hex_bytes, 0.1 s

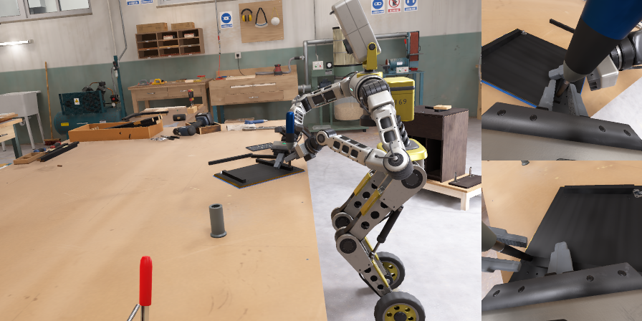R 111 498 1716, -46 58 -68, -83 -1 56, 0. L 165 460 1687, -61 51 61, 70 0 71, 25. Base. Camera 521, -2 26 97, 100 8 0

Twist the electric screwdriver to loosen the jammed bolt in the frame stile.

800800800800800800FFF7F87F58076E08018AAC6D800800800
